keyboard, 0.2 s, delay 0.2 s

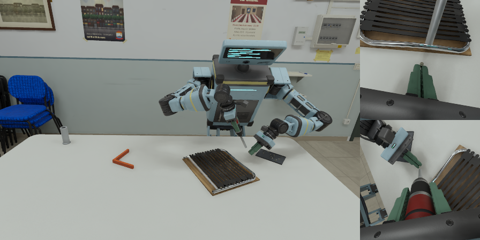R 302 428 963, 48 86 14, -23 29 -93, 37. L 409 597 995, -69 69 -20, -27 0 96, 2. Base. Camera 654, 1 38 92, 100 -2 0

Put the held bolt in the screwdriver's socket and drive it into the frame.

R> d2 f4 x10 L> x2
